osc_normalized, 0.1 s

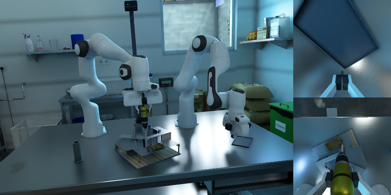R 548 -5 280, 6 1 -100, 0 -100 -1, 35. L 466 530 51, -1 -8 -100, 99 14 -2, 3. Camera 1630 -83 572, -98 9 -20, 10 99 -6

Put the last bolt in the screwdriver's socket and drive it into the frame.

[-0.008, 0.016, 0.117, 0.000, 0.000, 0.000, 0.39, -0.012, -0.106, 0.032, -0.096, 0.065, 0.237, 0.86]
